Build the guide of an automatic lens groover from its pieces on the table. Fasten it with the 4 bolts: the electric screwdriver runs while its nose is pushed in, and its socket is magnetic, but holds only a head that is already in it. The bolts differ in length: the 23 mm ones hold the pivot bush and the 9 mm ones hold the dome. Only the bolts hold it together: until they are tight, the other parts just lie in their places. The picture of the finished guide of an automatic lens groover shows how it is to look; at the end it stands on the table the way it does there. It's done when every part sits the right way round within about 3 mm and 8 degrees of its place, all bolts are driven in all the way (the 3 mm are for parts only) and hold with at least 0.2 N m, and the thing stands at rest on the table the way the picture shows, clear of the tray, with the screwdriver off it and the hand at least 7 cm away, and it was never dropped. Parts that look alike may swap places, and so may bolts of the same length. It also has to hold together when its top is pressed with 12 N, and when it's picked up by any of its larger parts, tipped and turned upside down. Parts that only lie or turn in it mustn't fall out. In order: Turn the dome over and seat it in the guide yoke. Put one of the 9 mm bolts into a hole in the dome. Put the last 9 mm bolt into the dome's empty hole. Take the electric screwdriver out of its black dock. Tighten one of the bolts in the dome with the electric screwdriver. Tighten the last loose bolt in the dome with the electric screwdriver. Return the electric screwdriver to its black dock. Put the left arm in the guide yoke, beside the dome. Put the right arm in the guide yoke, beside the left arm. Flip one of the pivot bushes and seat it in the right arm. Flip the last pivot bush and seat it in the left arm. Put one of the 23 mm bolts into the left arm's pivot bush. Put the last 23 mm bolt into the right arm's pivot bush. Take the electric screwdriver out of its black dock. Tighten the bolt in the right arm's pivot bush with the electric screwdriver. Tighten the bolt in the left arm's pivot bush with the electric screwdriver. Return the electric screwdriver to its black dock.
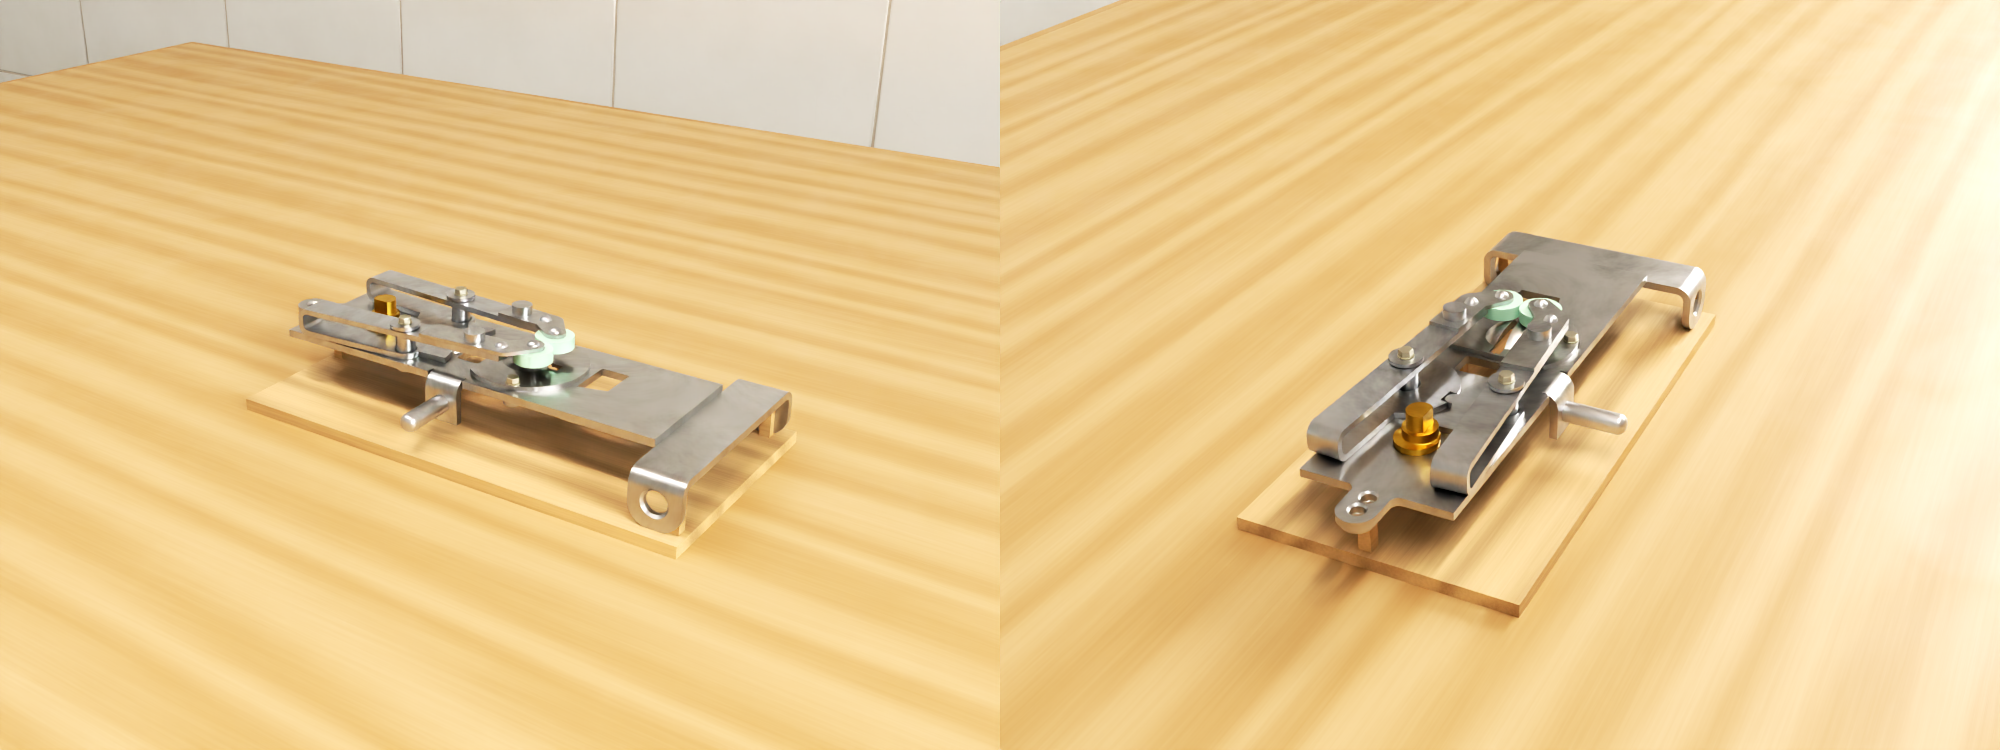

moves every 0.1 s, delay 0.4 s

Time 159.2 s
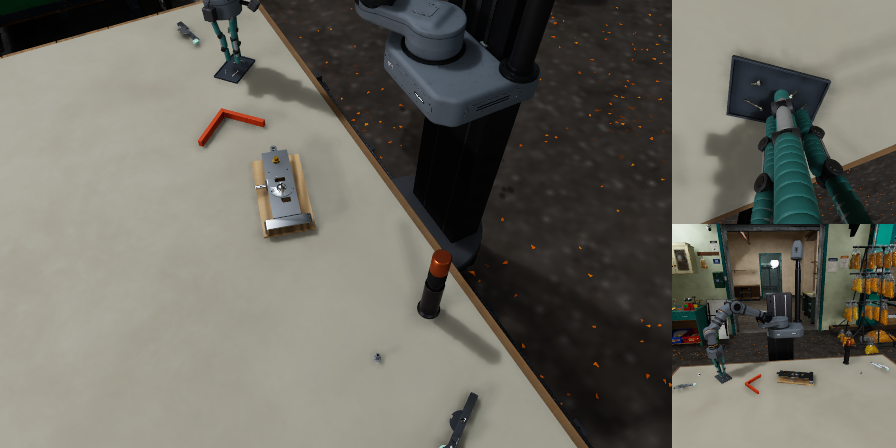C555 R421749581504600494443507582017e462639568

R499505501
R500502501
hold
hold
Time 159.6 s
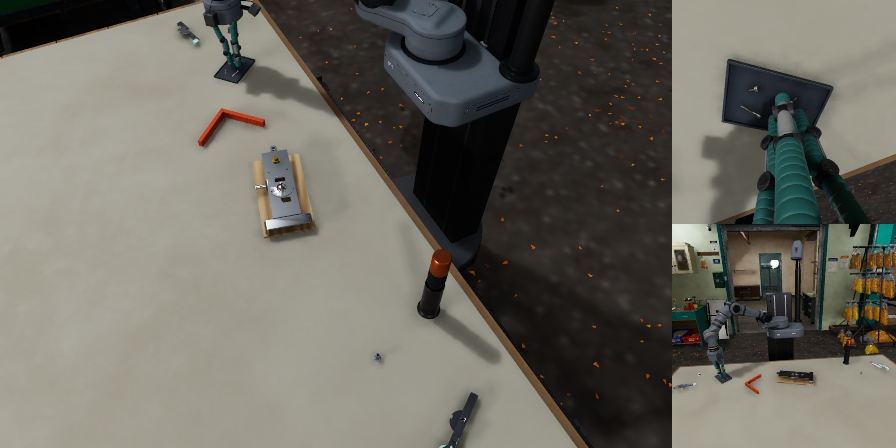C555 R421753581504600494443508582015e461642568

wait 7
R500502500
R500503500
R500504500
R500504500
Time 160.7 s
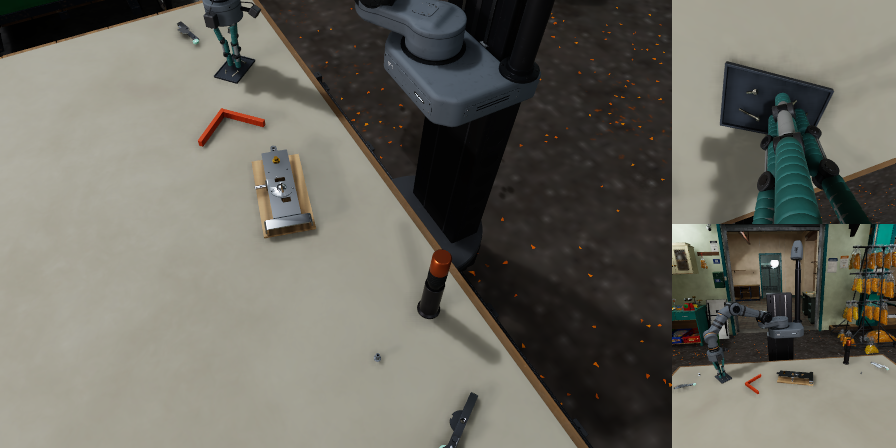C555 R421754581504600494443507582015e461643569

R500500500
hold
hold
hold
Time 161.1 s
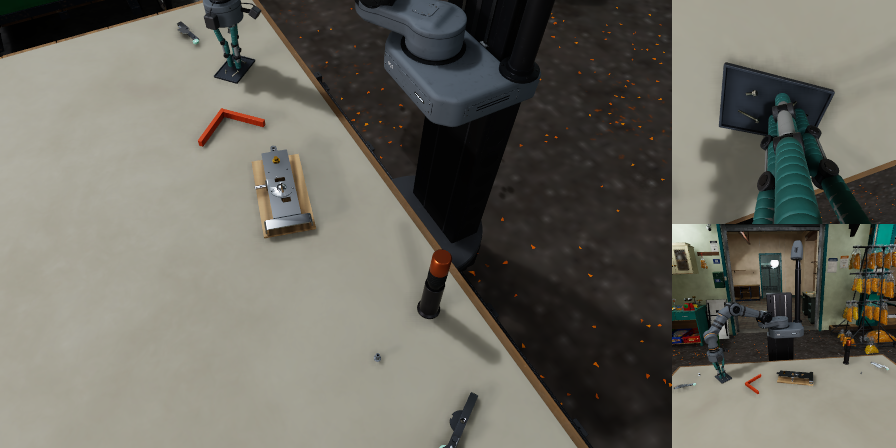C555 R421754581504600494443507582015e461643569

hold
hold
hold
hold
hold
